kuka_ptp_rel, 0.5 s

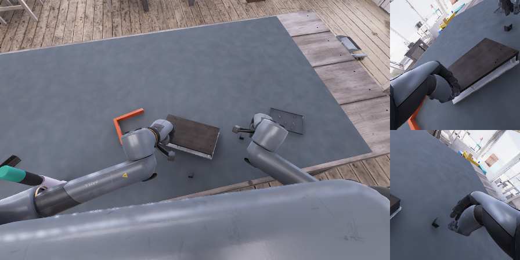R joints -18 45 -33 124 -12 -71 79, 400 -273 56, 0 0 -100, 87 -48 0, 10, tips 17 34 124, 25 60 124, 6 60 124, -13 40 67. L joints 14 49 -67 124 -2 -60 59, 403 58 65, 0 0 -100, -91 41 0, 0, tips 17 -44 122, 24 -54 123, 6 -52 122, -14 -43 56. Torso joints 718. Base. Camera 112 -9 693, 45 -6 -89, -12 -99 0

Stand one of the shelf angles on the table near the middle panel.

R: PTP_REL {A1 -0.11, A2 0.06, A3 0.05, A4 0.04, A5 -0.01, A6 0.10, A7 0.04}
R: GRIP(9.7)
L: PTP_REL {A1 -0.08, A2 0.01, A3 -0.07, A4 -0.01, A5 -0.18, A6 0.03, A7 0.07}
L: GRIP(4.1)
L: SET_thumb({thumb_x -0.1, thumb_y 6.0, thumb_z 0.0})
L: SET_index({index_x 0.4, index_y -4.2, index_z 0.9})
L: SET_middle({middle_x 0.0, middle_y -3.8, middle_z -0.1})
L: SET_ring({ring_x -0.1, ring_y 1.0, ring_z 3.1})
SET_base({forward 0.0, left 0.0, turn_left 0.05})
